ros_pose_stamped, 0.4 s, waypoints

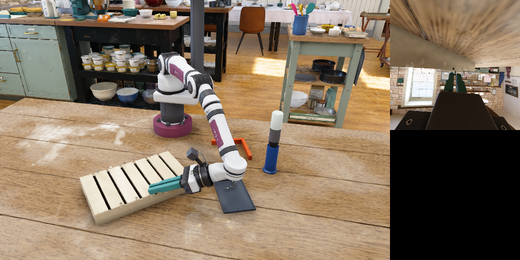R 475 87 819, 16 -93 -35, 99 16 2, 6. Camera 1113 360 1376, -86 -20 -47, -23 97 0
pose: {position: {x: 0.4750, y: 0.0866, z: 0.8186}, orientation: {x: 0.535, y: 0.621, z: -0.365, w: 0.441}}
gripper: {position: 0.0062}

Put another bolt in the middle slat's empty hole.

pose: {position: {x: 0.4753, y: 0.0862, z: 0.8159}, orientation: {x: 0.535, y: 0.621, z: -0.365, w: 0.441}}
gripper: {position: 0.0005}
